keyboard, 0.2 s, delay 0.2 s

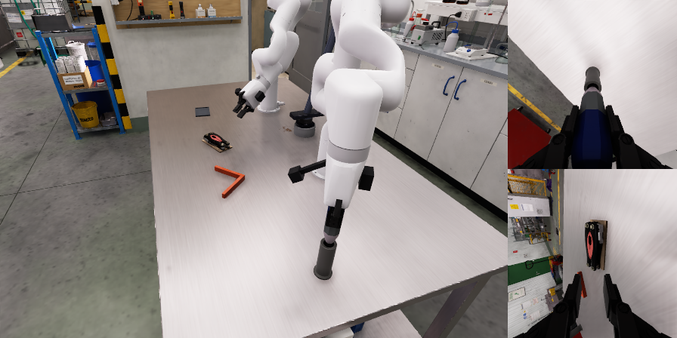R -62 522 1242, -61 58 -54, 44 81 38, 30. L 178 435 475, 0 100 0, 29 0 96, 34. Camera 645, 0 56 83, 100 0 0

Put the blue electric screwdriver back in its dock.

L> f4 x34
